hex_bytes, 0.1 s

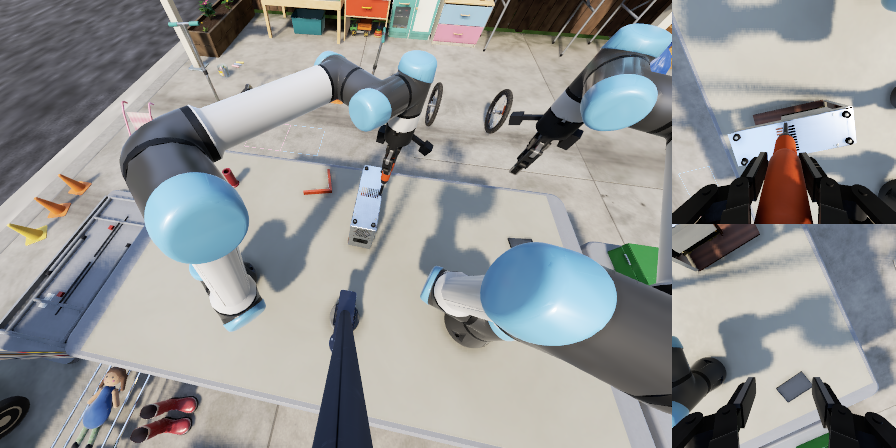R 522 466 461, 0 100 0, 64 0 77, 60. L 168 523 503, 1 100 0, -43 1 -90, 42. Camera 846, 0 87 49, 100 0 0

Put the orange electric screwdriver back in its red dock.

8008008008008008004C38008008008008008009E5
